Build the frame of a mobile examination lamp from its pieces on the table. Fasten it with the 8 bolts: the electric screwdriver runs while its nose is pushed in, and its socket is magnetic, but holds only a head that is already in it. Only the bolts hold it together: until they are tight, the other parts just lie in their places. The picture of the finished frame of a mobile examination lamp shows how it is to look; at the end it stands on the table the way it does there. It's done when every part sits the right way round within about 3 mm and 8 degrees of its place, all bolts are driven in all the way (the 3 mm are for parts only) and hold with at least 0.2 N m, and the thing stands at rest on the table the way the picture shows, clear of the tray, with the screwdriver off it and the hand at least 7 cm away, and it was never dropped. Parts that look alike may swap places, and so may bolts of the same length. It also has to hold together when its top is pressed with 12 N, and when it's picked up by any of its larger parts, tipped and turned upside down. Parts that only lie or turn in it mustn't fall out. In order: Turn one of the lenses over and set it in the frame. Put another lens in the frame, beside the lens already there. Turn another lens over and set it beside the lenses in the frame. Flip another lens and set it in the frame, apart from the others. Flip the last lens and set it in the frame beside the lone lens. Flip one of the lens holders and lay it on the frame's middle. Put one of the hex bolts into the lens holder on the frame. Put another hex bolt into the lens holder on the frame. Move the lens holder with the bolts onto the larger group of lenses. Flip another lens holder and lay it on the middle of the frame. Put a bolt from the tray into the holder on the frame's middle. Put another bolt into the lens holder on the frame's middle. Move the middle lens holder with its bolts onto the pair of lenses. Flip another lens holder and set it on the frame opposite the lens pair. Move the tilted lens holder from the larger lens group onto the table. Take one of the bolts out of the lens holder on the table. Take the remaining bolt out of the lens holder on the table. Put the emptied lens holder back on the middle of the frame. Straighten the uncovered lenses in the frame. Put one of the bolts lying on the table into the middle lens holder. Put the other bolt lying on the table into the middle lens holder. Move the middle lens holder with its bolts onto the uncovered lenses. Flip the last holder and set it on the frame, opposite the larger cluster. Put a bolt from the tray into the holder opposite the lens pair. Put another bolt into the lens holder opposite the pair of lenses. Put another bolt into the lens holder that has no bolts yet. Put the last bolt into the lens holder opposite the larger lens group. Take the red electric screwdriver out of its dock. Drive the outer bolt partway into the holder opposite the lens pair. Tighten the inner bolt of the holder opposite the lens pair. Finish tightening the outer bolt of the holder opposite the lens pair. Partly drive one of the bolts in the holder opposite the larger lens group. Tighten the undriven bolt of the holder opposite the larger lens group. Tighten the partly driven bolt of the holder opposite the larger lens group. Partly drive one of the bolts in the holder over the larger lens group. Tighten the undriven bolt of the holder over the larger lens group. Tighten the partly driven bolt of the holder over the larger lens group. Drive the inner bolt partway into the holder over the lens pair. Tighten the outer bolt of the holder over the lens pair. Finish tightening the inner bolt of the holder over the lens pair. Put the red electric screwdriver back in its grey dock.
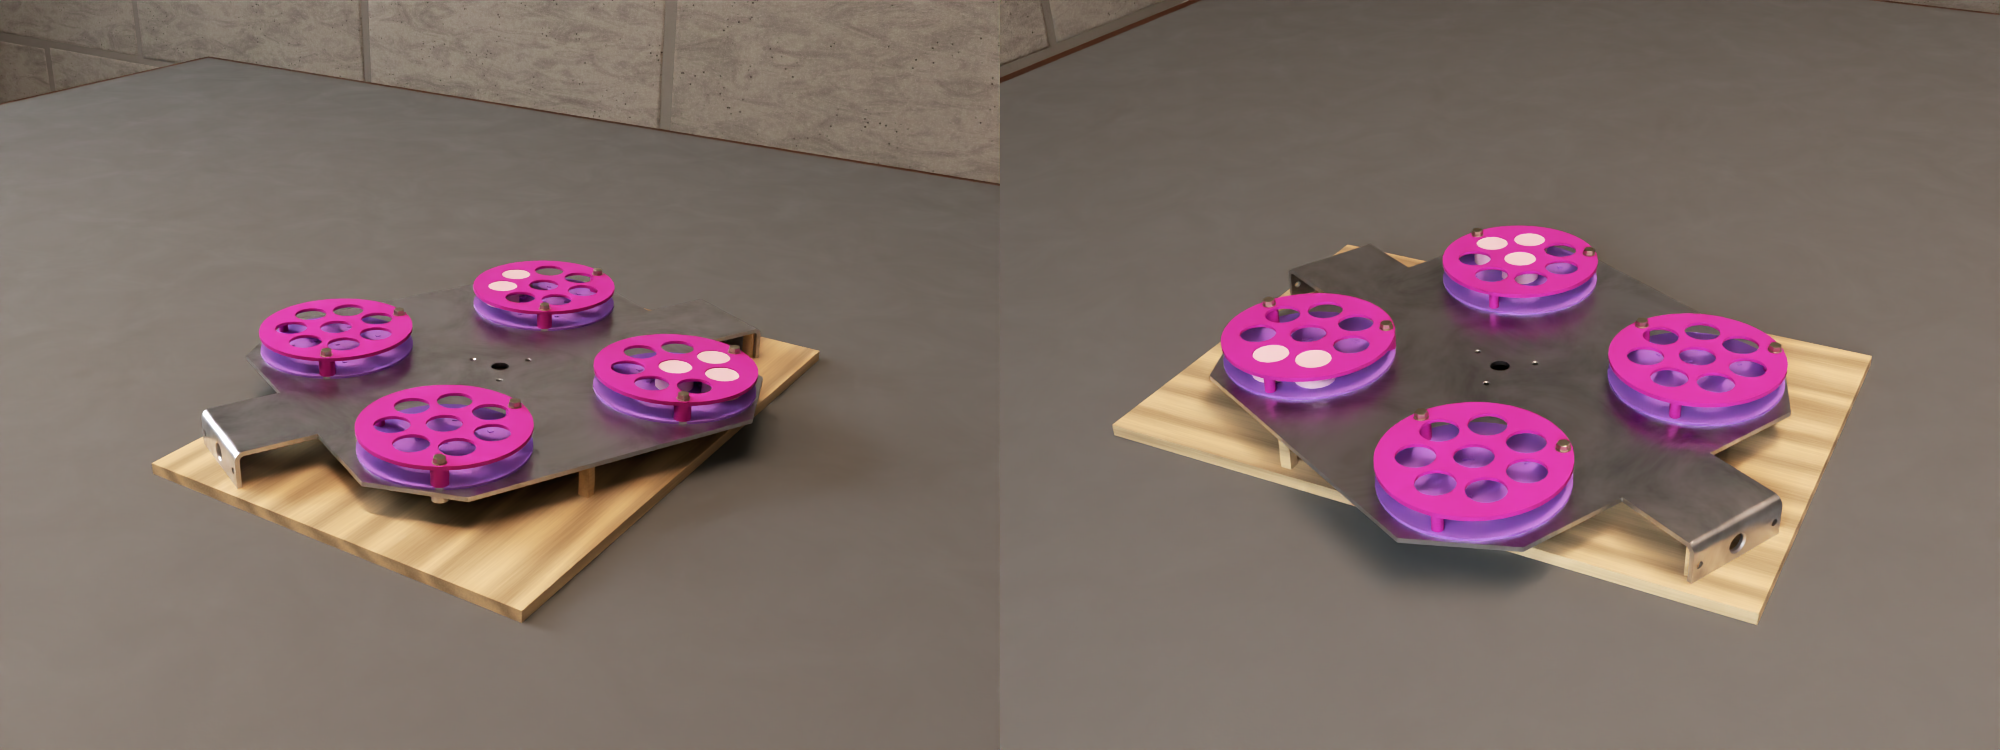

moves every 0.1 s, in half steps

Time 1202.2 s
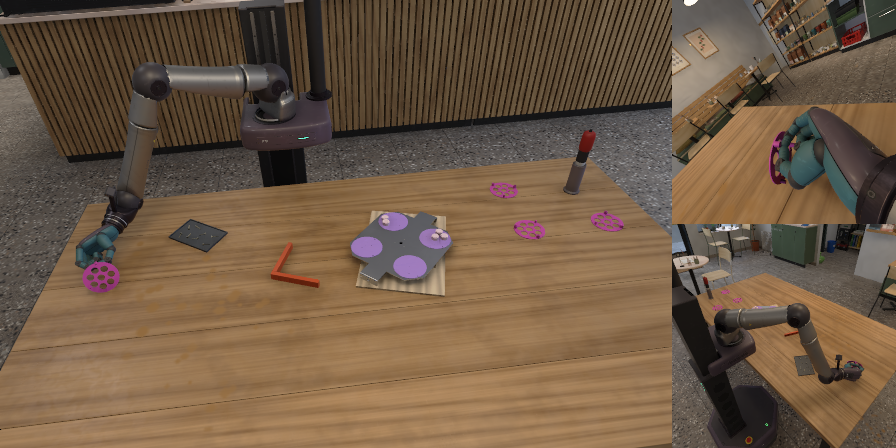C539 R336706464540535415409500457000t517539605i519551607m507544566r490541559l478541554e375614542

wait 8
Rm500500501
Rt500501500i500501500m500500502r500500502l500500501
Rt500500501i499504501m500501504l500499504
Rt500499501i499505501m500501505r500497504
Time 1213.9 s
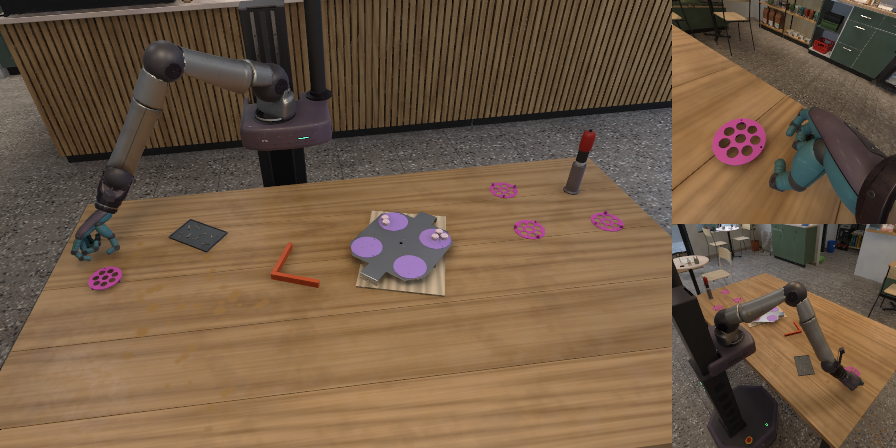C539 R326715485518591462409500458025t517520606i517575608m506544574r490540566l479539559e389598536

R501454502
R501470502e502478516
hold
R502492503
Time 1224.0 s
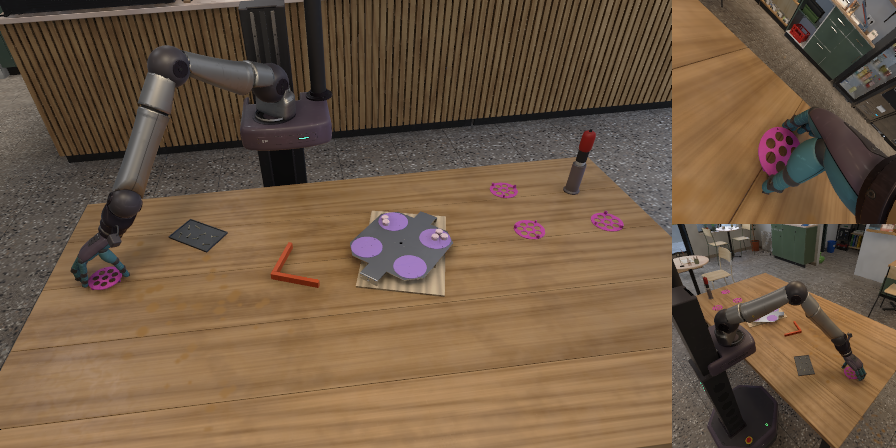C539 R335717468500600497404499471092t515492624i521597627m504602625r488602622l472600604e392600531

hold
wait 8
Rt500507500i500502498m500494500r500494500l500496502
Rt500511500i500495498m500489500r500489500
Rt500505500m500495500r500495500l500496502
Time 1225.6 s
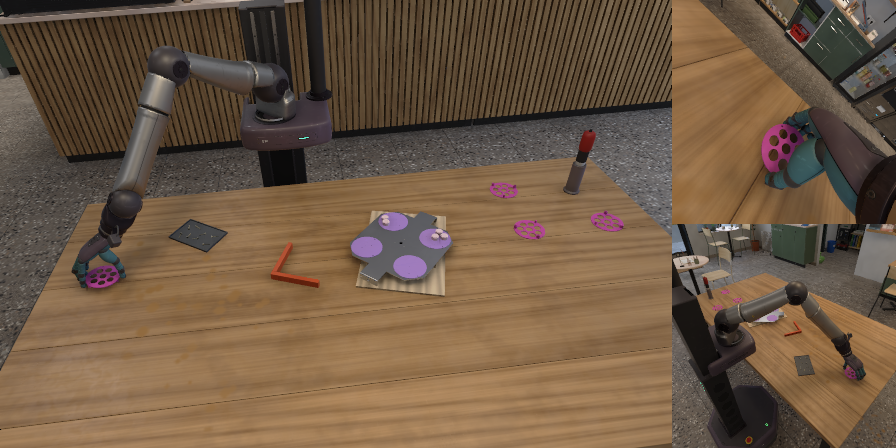C539 R335717468500600497404499471080t515503625i521600626m504595625r488594622l472594607e392600531

Rt500505500i500496500m500497500r500498500l500499501
Ri500494501
Ri500496500m500497500
Rt500506500i500497500m500497500r500498500l500499501
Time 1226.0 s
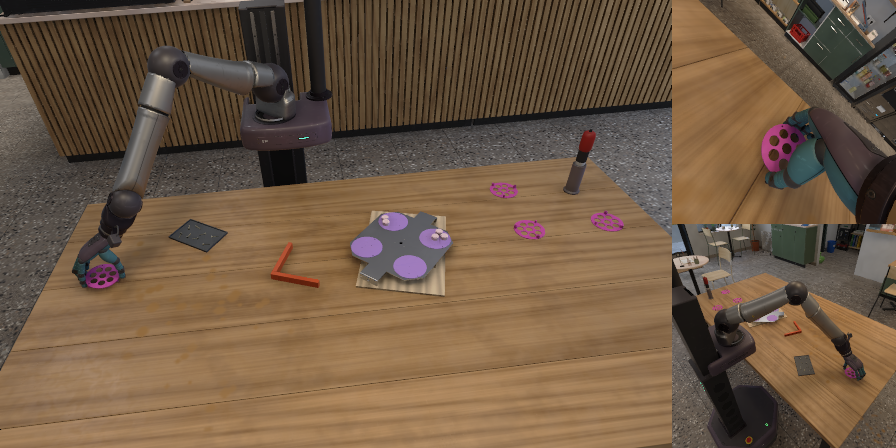C539 R335717468500600497404499471077t515503625i521598626m504593625r488592622l472593608e392600531

hold
Rt500507500i500496500r500498500l500498501
Ri500495501m500498500r500498500
Rt500507500m500497500r500498500
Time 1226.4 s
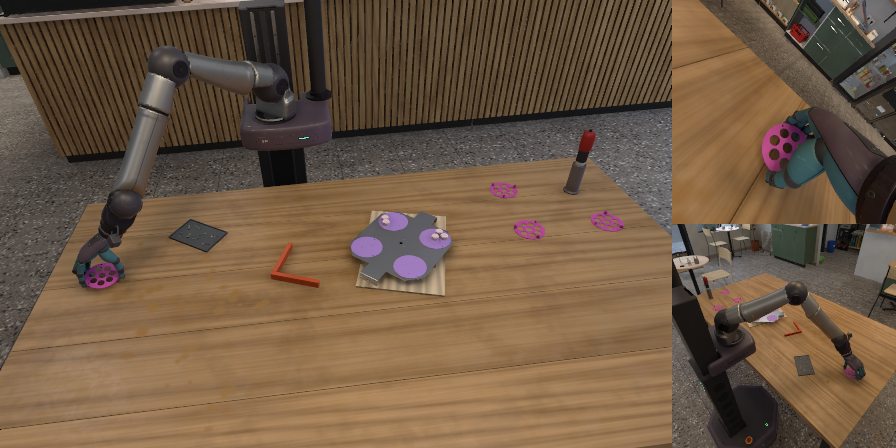C539 R335717468500600497404499471074t515505624i521597625m504591625r488590622l472591609e392600531

hold
Ri499495501m500498500l500499500
hold
hold
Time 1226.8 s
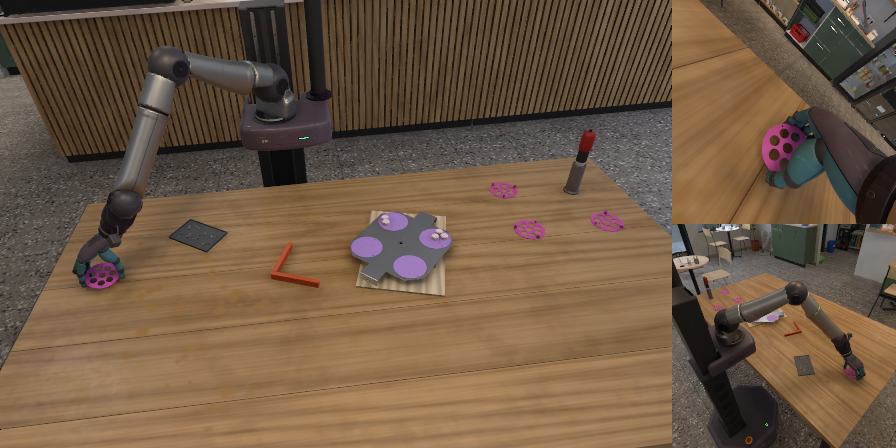C539 R335717468500600497404499471074t515505624i521597626m504590625r488589622l472590609e392600531

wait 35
Rt500504500i500497500m500499500
Rt501500500i500499500m500499500
Rt500498500i500503500m500502500r500502500l500502500
Rt500496500i500502501m500505500r500505500l500504499
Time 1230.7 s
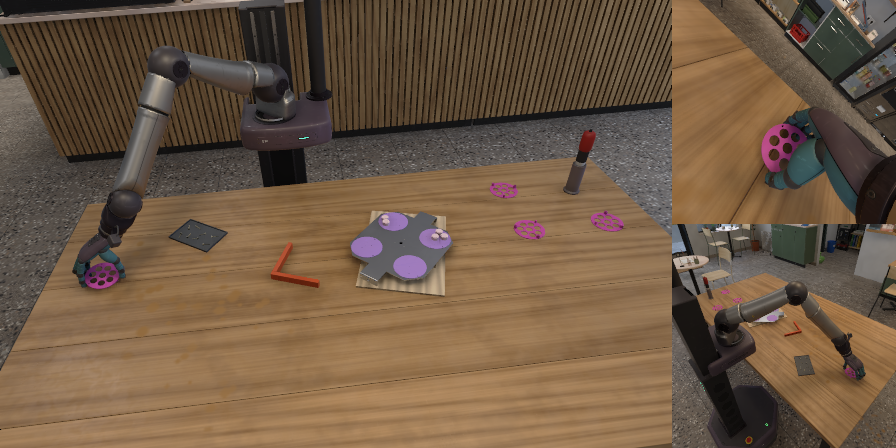C539 R335717468500600497404499471078t515502624i521600625m504591625r488590622l472591608e392600531

Rt500490500i500506499m500512500r500513500l500512495
Rt500490500i500506499m500509500r500510500l500509496
Ri500504499r500506500
Ri500498501
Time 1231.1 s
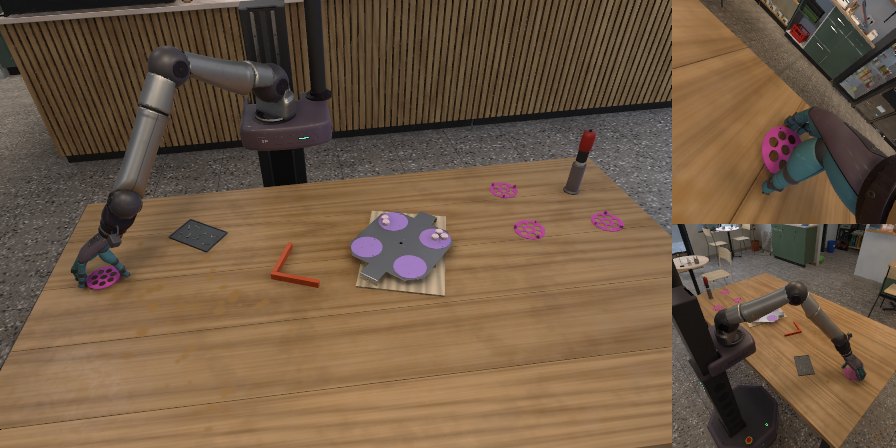C539 R335717468500600497404499471096t515492624i521605624m504601625r488601622l472601604e392600531

Ri500496501
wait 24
Rt500503500i500496500m500496500r500497500l500497501
Rt500509501i500493501m500499501r500494500l500495502
Rt500505501i500498500m500498500r500494500l500496502
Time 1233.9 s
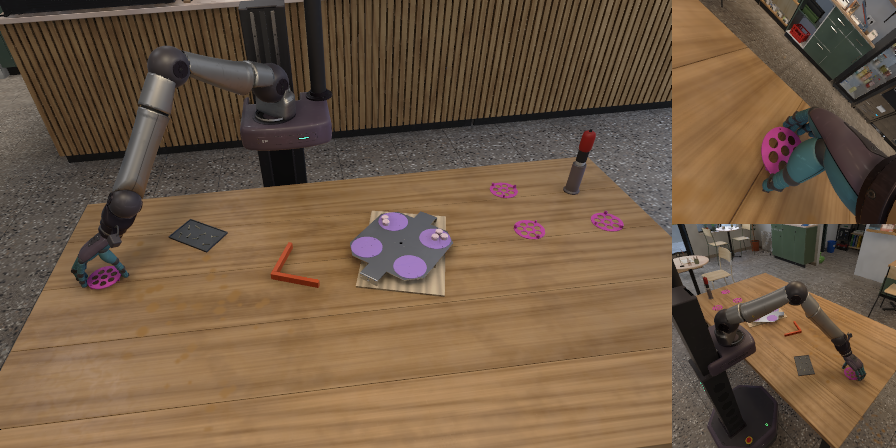C539 R335717468500600497404499471087t515496625i521597626m504599625r488598622l472598605e392600531

Rt500506501i500498500m500497500r500495500l500497502
Ri500498500r500497500
Rt500504500r500498500
Ri500498500m500498500r500498500l500498501
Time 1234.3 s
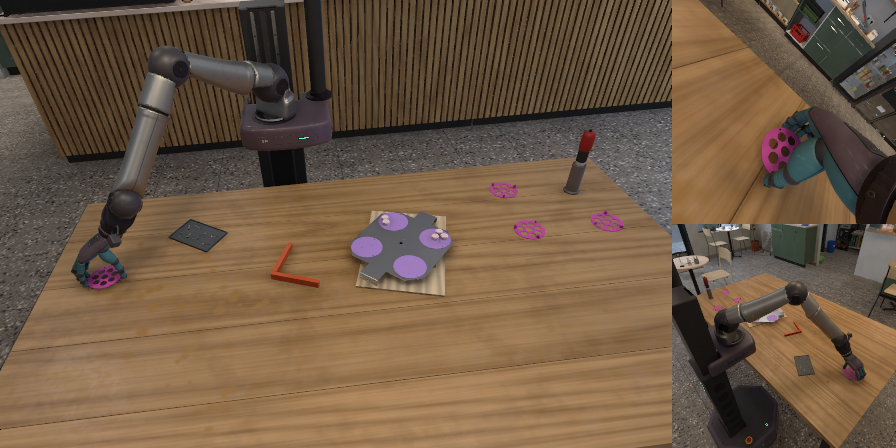C539 R335717468500600497404499471081t515500625i521595626m504598625r488594622l472595607e392600531

Rm500497500
Rt499504500i500498500r500498500
Rt499505500m500497500r500498500l501499500
Ri500498500r500499500
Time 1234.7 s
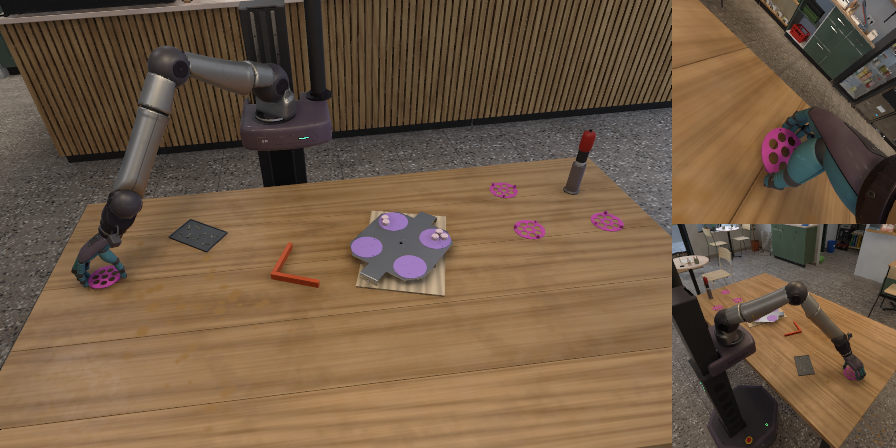C539 R335717468500600497404499471080t515500625i521594626m504597625r488593622l472593608e392600531

Rt500506500m500497500l500499500
Ri500497500m500496500
Rl500499501
Rt500507501l500499501
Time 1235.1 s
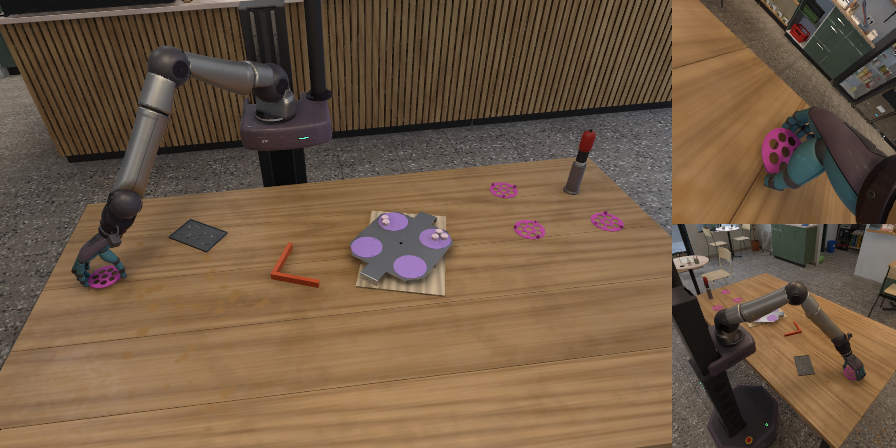C539 R335717468500600497404499471080t515500624i521594625m504596625r488593622l472592608e392600531

hold
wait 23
Rm501496500
hold
hold
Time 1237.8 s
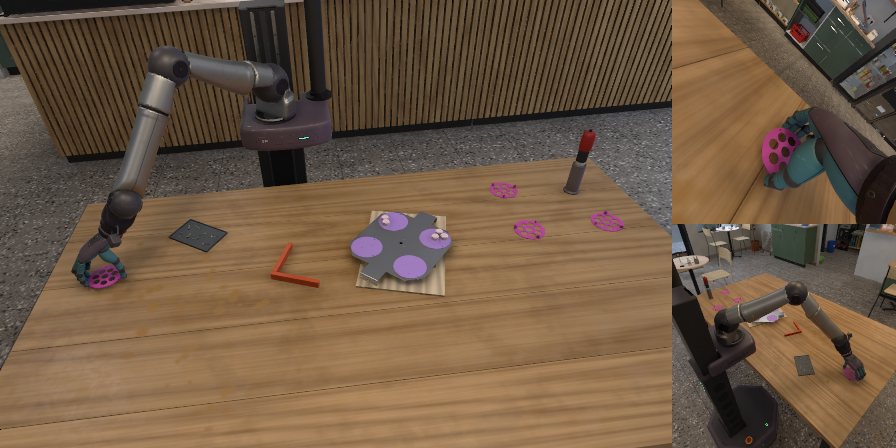C539 R335717468500600497404499471080t515500625i521593625m504596625r488593622l472591609e392600531

hold
Rm500496500
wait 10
R501496502
R501492502
R501484502
R500472503
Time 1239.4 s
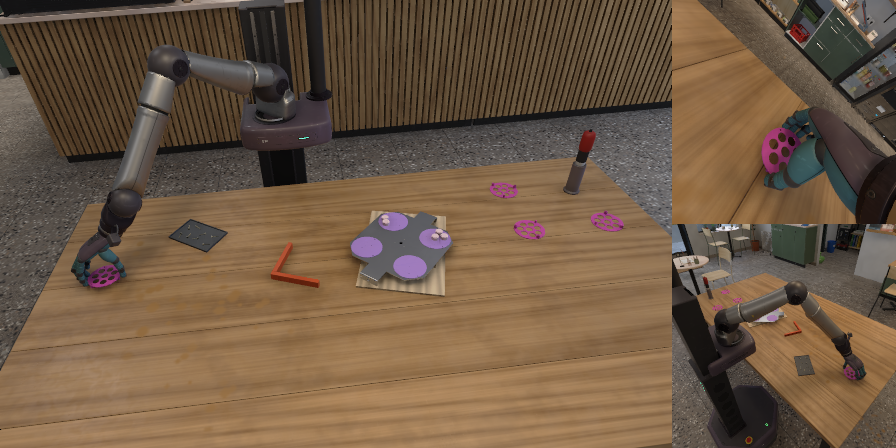C539 R335716468500600497404499471080t515500625i521593625m504596625r488593622l472591609e392600531

R500462503r501499500
R501452502
R501450502e505470516
R501454502
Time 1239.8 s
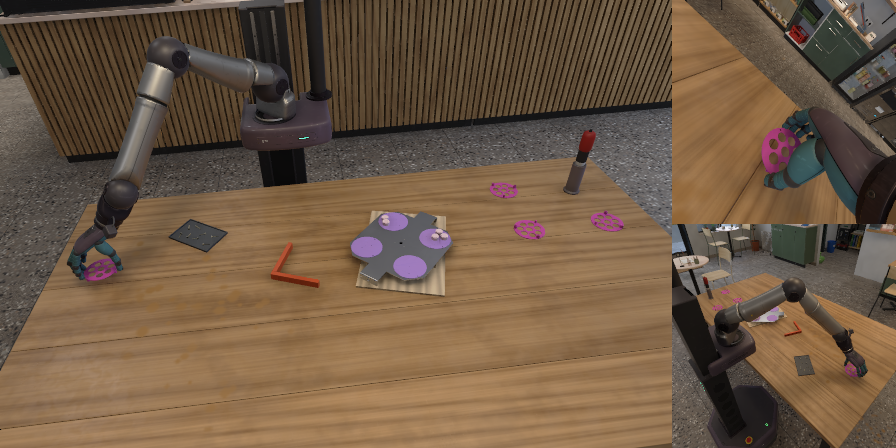C539 R335709468500600496404499471080t515500625i521593625m504596625r488593622l472591609e392596534

R501466502
Rt501508501
R501490502
hold
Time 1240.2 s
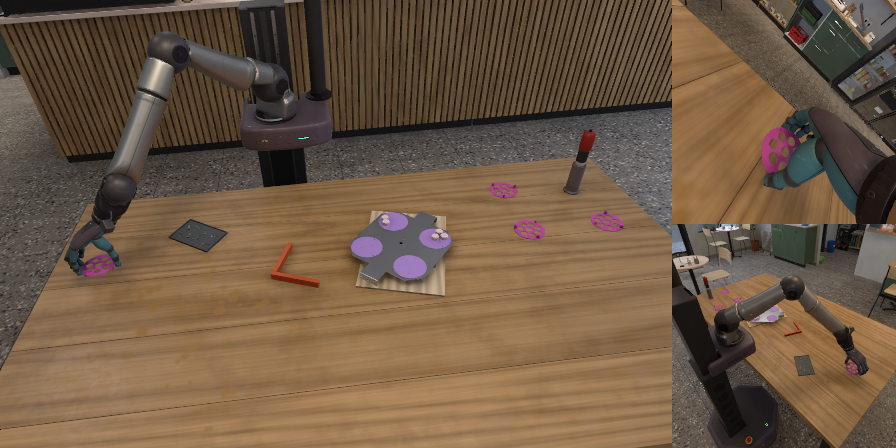C539 R335706468500600497404499471079t516500625i521594625m504596625r488593622l472591609e393593535

Rt499507500
hold
hold
hold
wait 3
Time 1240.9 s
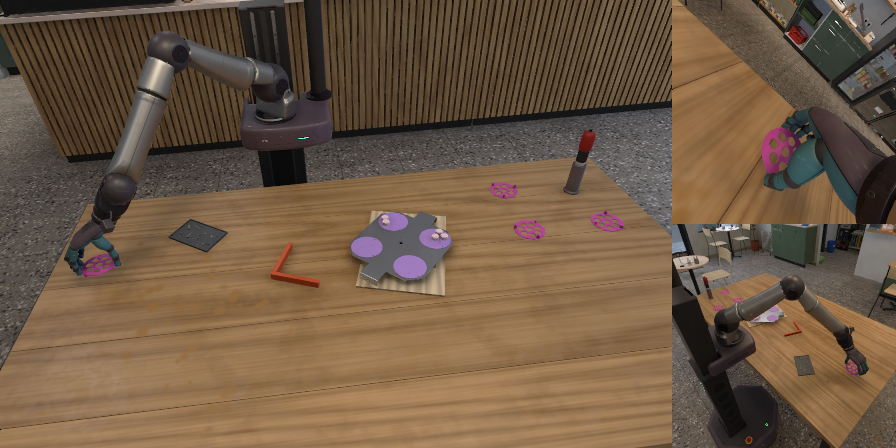C539 R335706468500600497404499471079t516500624i521594625m504596625r488593622l472591609e393593535

B500502500
B500511500
B500526500
B501539500
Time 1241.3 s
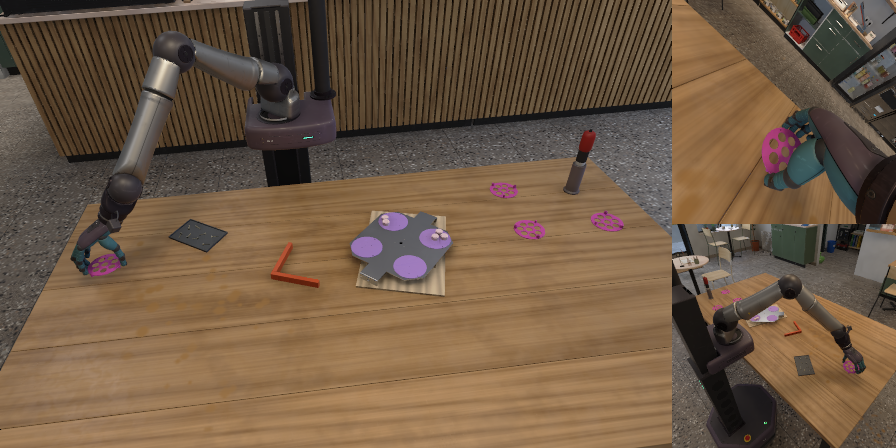C539 R341706469500600497404499471079t516500624i521594625m504596625r488593622l472591609e398593536

B501543500
B501535500
B500519500
hold
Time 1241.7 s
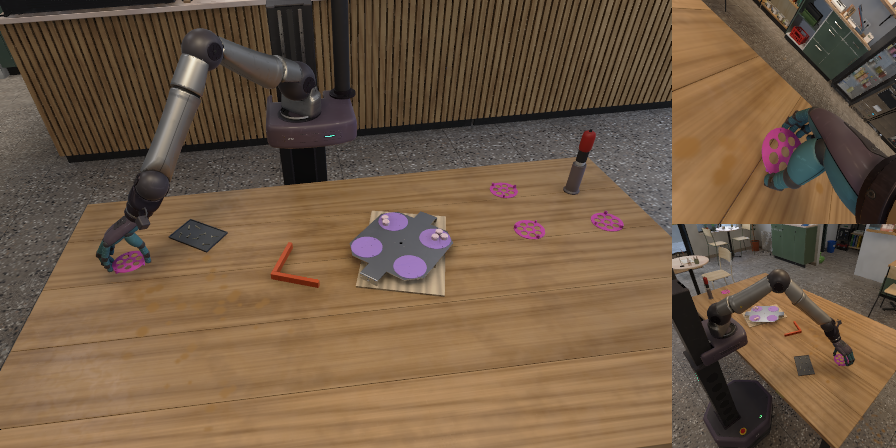C539 R355706470499600497404498471080t516500624i521594625m504596625r488593622l472591609e412593537

hold
hold
Rr499500500
hold
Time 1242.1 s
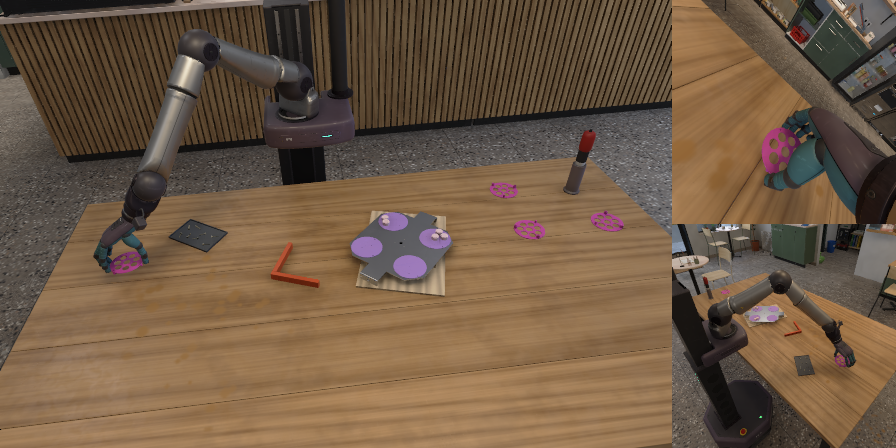C539 R353706470500600497404499471079t516500624i521594625m504596625r488593622l472591609e411593537

hold
Rt500507501i500497501r500499500
hold
hold
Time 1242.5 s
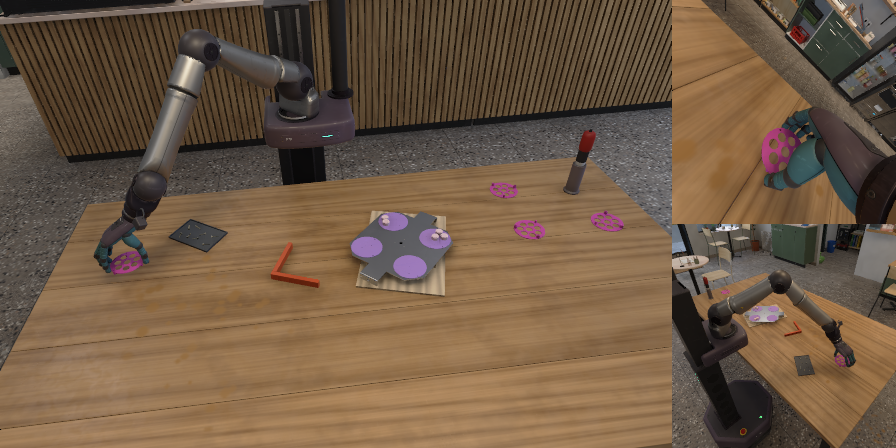C539 R353706470500600497404499471080t516500625i521593626m504596625r487593622l472591609e411593537

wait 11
Rm499496500
hold
hold
hold
Rm501496500
R510496503500498500500t499507501
R518494504500494500500
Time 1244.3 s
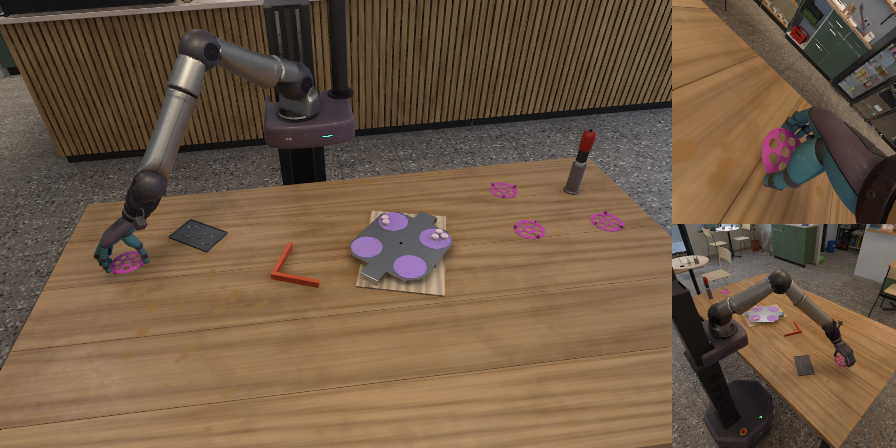C539 R354706470500600497404499471079t516500625i521593626m504596625r487593622l472591609e411593537

R536490509500488500500
R553488511500480500500
R578484515500472500500
R596482517500466500500i499498500
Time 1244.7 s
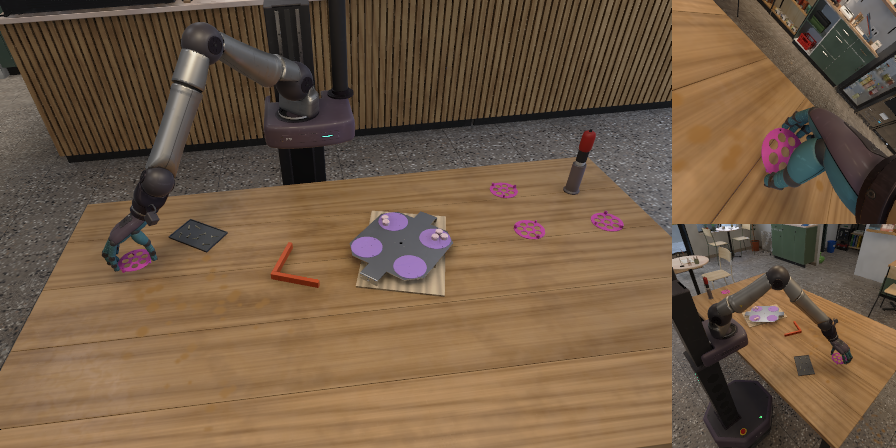C539 R360705471500600497407499463079t515500625i521593626m504596625r487593622l472591609e415589538

R612480518500462500500
R617480522500458500500t500508500e582446497
R620482522500458500500
R622484522500456500500i500497500e552454517
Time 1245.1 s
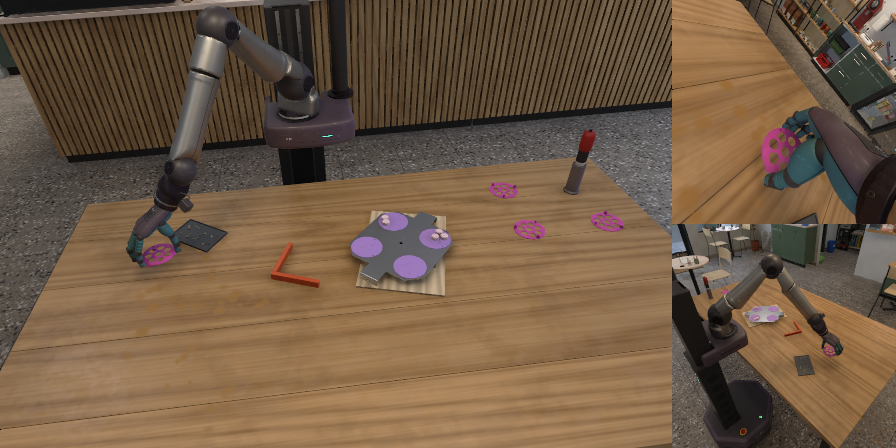C539 R375702472500600496416498446079t515501625i520594626m504596625r487593622l472591609e427580538

R621486524502458499500t500507501
R618488523502456499500
R617490522500456500500
R618490520500456500500
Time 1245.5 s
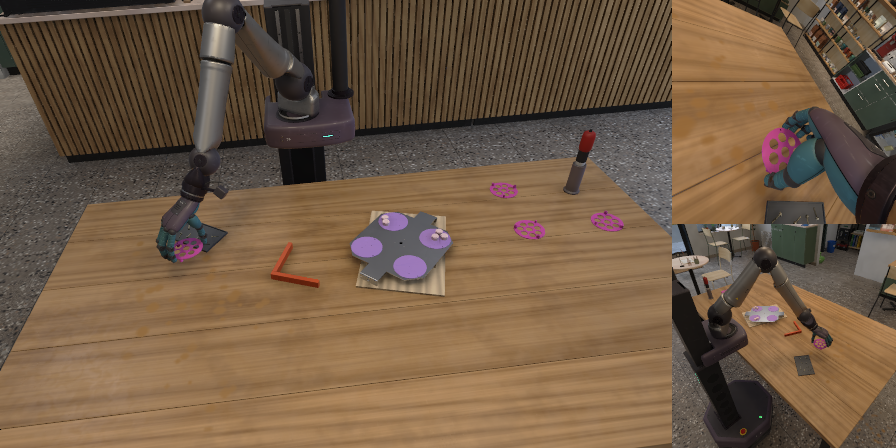C539 R396700476501600497433498426079t515500625i521593625m504596625r487593622l472591609e428574544

R620492519499456498500
R619492518499456498500
R619494518499456498500
R619492518500456500500e486492522
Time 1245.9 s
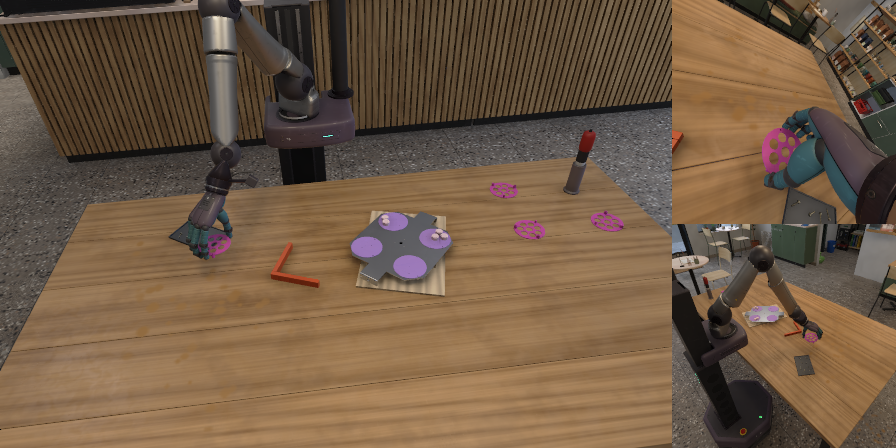C539 R415699478501600497452498412079t515500625i521593625m504596625r487593622l472591609e425571549

R620492519500456500500
R620492519500456500500
R618494520499456498500
R618496520499456498500
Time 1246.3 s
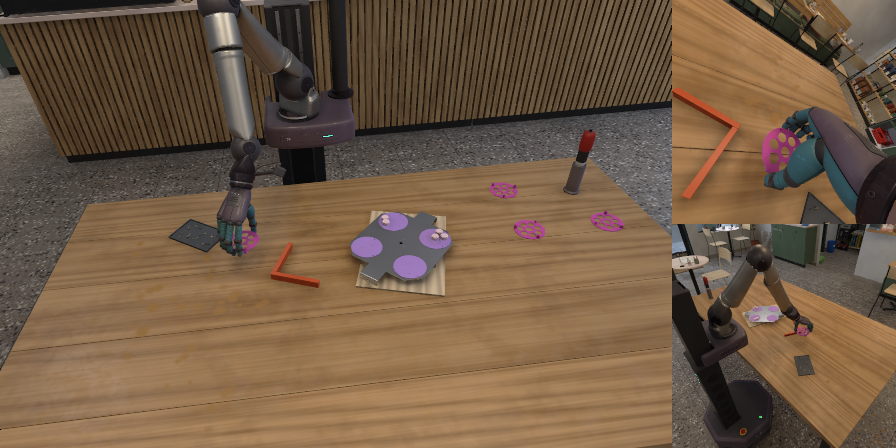C539 R432698480502600498471498404079t515500625i521593625m504596625r487593622l472591609e425570551

R618498520499456498500
R618498520500456500500
R618500520500456500500
R618500520500456500500
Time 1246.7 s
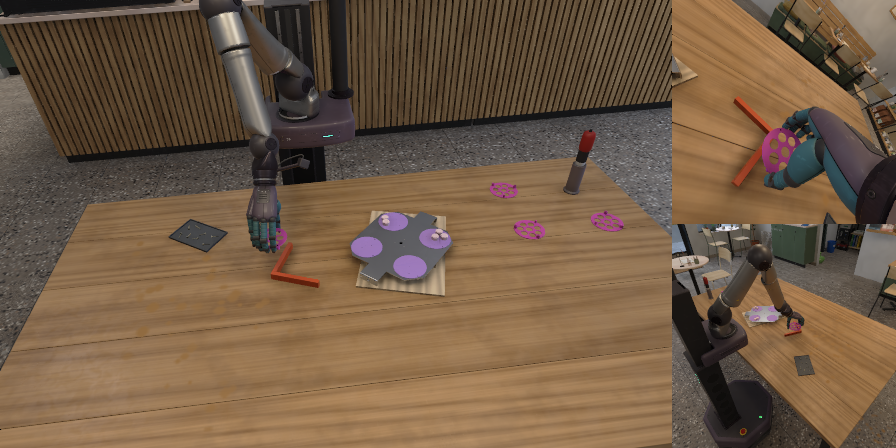C539 R450698483502600498495498400079t515500625i521593625m504596625r487593622l472591609e426570550

R618500520500458500500
R618500520500458500500
R620500519500458500500
R618502520499456498500e524514468
